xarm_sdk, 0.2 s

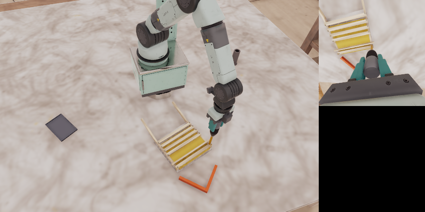R 452 108 195, -1 0 -100, -28 96 1, 36. Camera 901 -280 1010, -59 19 -78, 30 95 0
arm.set_servo_cartesian([451.9, 108.4, 195.1, 179.7, -0.2, -163.7])
arm.set_gripper_position(323)

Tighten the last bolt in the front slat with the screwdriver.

arm.set_servo_cartesian([452.5, 108.4, 196.1, 179.9, 0.1, -163.8])
arm.set_gripper_position(2)
